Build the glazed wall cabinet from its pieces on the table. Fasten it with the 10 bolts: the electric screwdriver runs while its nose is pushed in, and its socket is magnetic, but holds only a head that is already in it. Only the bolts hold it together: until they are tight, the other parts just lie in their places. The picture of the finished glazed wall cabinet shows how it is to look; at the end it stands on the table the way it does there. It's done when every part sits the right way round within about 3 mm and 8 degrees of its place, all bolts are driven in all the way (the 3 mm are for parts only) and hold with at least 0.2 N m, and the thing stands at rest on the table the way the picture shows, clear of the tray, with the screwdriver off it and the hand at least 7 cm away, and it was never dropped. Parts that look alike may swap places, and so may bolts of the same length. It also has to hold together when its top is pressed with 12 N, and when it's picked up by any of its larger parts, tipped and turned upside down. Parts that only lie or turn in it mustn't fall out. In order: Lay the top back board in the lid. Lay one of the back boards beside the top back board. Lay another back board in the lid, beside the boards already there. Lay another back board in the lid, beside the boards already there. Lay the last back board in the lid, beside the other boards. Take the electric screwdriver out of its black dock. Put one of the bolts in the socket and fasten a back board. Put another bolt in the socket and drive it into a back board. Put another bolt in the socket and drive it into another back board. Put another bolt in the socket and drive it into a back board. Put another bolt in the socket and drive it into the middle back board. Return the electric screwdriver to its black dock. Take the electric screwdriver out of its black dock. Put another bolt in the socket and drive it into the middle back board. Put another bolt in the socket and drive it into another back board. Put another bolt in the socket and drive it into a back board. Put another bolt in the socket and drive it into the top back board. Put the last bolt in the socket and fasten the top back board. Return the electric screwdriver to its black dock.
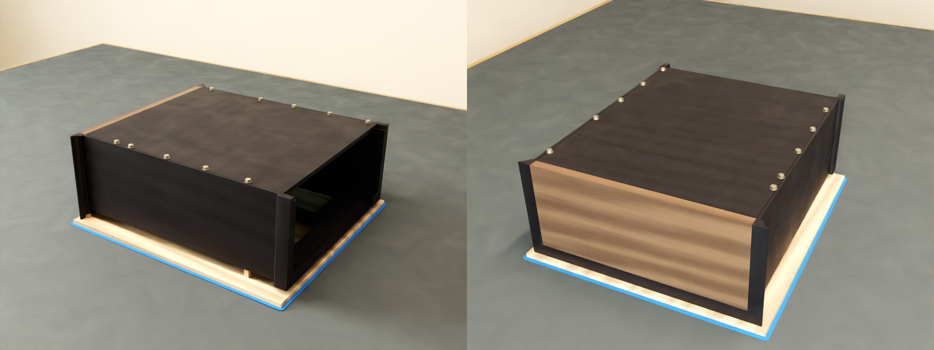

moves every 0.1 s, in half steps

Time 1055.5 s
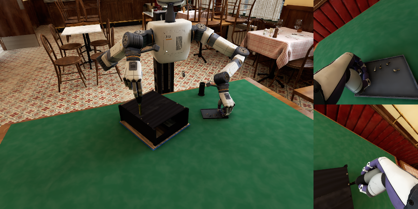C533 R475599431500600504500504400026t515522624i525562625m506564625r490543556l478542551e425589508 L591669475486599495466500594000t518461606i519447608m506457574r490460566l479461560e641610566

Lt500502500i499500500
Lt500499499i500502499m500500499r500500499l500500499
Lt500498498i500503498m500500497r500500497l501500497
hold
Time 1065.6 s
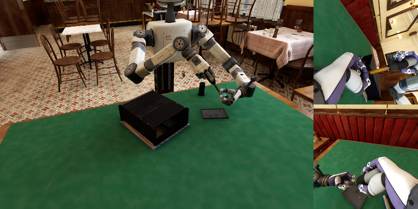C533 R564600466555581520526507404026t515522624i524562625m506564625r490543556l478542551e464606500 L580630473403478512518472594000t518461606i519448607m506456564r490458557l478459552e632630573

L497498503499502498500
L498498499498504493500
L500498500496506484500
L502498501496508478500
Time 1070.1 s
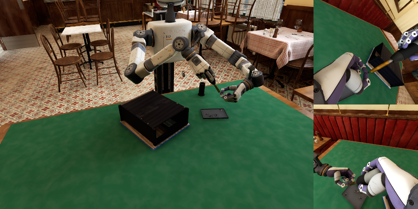C533 R564600466555581521528506404026t515522624i524562625m506564625r490543556l478542551e464607500 L583631474408525529522472593000t518461606i519448608m507456569r490459561l479460555e637615565

Lt501498498i501503498r500500499
Lt501497498m500500498r500500498l500500499
Li501504498m500500497l500500498
Lr500499498l500499498
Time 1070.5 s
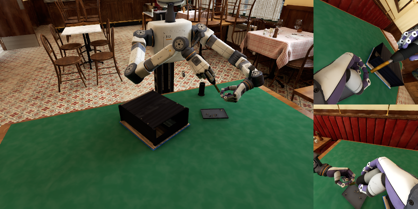C533 R564600466555581521528506404026t515522624i524562625m506564625r490543556l478542551e464607500 L583631474408525529522472593000t518461606i520448608m507456566r490459559l478460554e637615565

Lm500500498r500499498
Ll500499499
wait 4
R499498502500502500500 L499500502499498502500m500499499
R499498502504508501500 L501502502501492511500
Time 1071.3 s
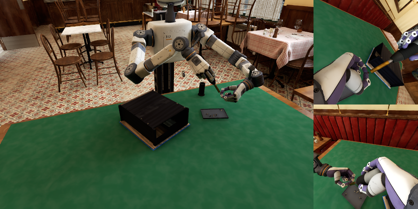C533 R564600466555581520528506404026t515522624i524562625m506564625r490543556l478542551e464607500 L582631474407525529522472593000t518461606i520448608m507456565r490458558l478458553e637615565

R499498502507514504500 L501504504502486521500
R502498501511518505500e510484495 L500506506502480528500e505534537
R502500501513520504500 L500506506501478532500
R499498502513520504500 L502506507501478532500
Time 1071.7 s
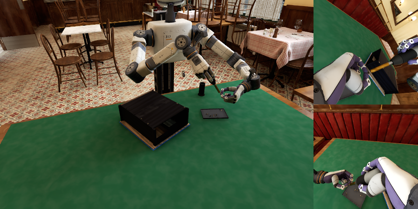C533 R564600467555581520516513402026t515522624i524562625m506564625r490543556l478542551e466605499 L582632474402508518515474595000t518461606i520448608m507455564r490458558l478458553e638621571

R497496503513520504500 L502504507501478532500
R498498501511516505500 L500504506500480527500
R499498502507512504500 L500504506499484523500
R500498500504508501500 L499502504500492513500
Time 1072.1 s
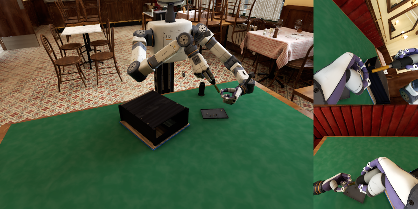C533 R564600467555581519504520402026t515522624i524562625m506564625r490543556l478542551e469603498 L583632475401489504507476597000t518461606i520448608m507455564r490458558l478458553e636629579

R498498499502504501500
R498498499
hold
hold
hold
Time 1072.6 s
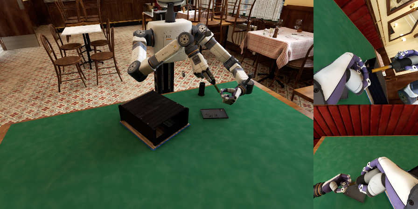C533 R564600467555581519503521402026t515522624i524562625m506564625r490543556l478542551e469603498 L583632475401487503506476597000t518461606i520448608m507455564r490458558l478458553e636630580

hold
hold
hold
Rt503523494
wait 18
Rt502523494
hold
hold
hold
hold
R500498500498498499500 L500500500502500501500
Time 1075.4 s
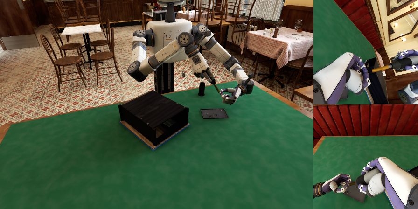C533 R564600467555581519503521402026t516522624i524562625m506564625r490543556l478542551e469603498 L583632475401487503506476597000t518461606i520448608m507455564r490458558l478458553e636630579

R500498500492486498500 L498498499506506502500
R500498500485476495500 L495496496510510503500
R500498500481470494500 L492494493511514504500
R499498502481472494500 L491496495510514503500
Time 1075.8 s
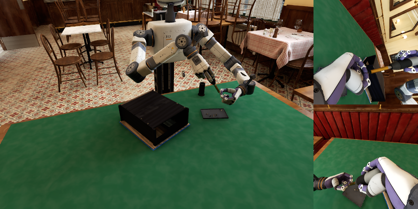C533 R564600467554582520519511402026t515522624i524562625m506564625r490543556l478542551e466605499 L582631474402485509514470594000t518461606i520448608m507455564r490458558l478458553e635628576

R499496502489482495500 L494494498505510504500
L496496501
L498496501500500500500
L498496501
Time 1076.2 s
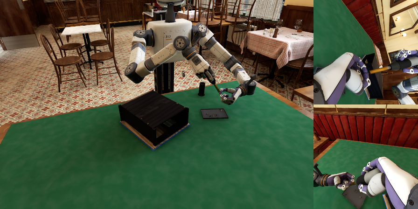C533 R564600467555581520525507403026t515522624i524562625m506564625r490543556l478542551e464606499 L581630474402483512517469593000t518461606i520448608m507455564r490458558l478458553e634627574

hold
L496498499
L496498501
hold
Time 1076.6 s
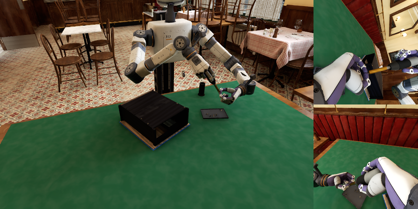C533 R564600467555581520524507403026t515522624i524562625m506564625r490543556l478542551e464606499 L580630474402484512516469593000t518461606i520448608m507455564r490458558l478458553e634627574

L499500502499502496500
L500500500499502491500
L501498498497504482500
L500498500497508476500e517468486
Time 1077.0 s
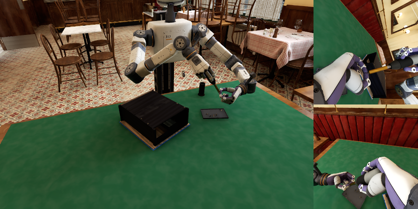C533 R564600467555581520524508403026t515522624i524562625m506564625r490543556l478542551e464606499 L580630474401492514516468594000t518461606i520448608m507455564r490458558l478458553e635626573

L502496501495510469500
L502496499495510467500
R500498500 L502496499493510467500
L502496499493512467500
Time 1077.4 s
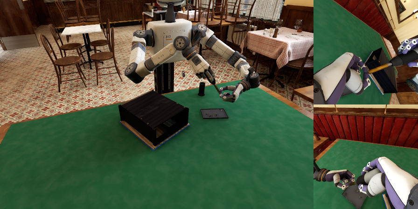C533 R564600467555581520524508403026t515522624i524562625m506564625r490543556l478542551e464606499 L581631474403514521516468594000t518461606i520448608m507455564r490458558l478458553e639618570

L502496499495510469500
R500498500502504501500 L502494499494508471500
R499498502510516503500t503523494 L500494500491500474500
R499498502513520504500 L500494500490496478500
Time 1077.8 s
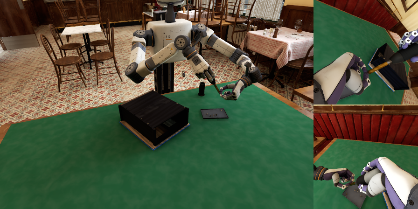C533 R564600467555581520518512402026t515522624i524562625m506564625r490543556l478542551e465605499 L581631474409534523512470595000t518461606i520448608m507455564r490458558l478458553e641612568

R499498502502504501500 L500496500497500491500
R500498500487482496500 L499496498506510502500
R498500499479468494500 L497500497512514510500
R498500499481470494500 L496500499512512510500
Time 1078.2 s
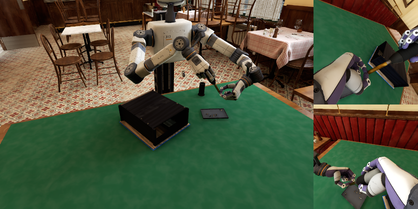C533 R564600467555581520530503405026t516522624i524562625m506564625r490543556l478542551e464606500 L581630474410532529518467592000t518461606i520449608m507455564r490458558l478458553e639611565

R499498502494490498500 L500500500505502506500
R501498502506510502500 L501498502498496501500
L501498502496494501500
R500498500504506501500
